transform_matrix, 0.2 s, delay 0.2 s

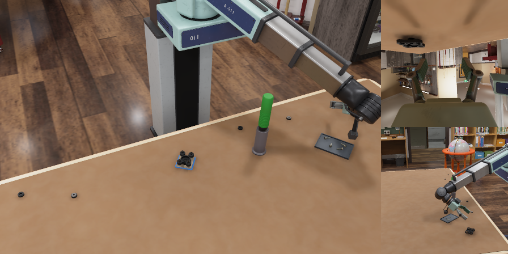R 535 343 75, -71 40 -58, -50 -87 2, 76. Base. Camera 1267 -573 879, -69 30 -66, 40 92 0
matrix: 0.497 -0.497 -0.711 0.535 -0.302 -0.867 0.395 0.343 -0.814 0.018 -0.581 0.075; gripper: 0.076
base: 0.000 0.000 0.000

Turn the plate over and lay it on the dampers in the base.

matrix: 0.328 -0.597 -0.732 0.560 -0.256 -0.802 0.540 0.420 -0.909 0.010 -0.416 0.046
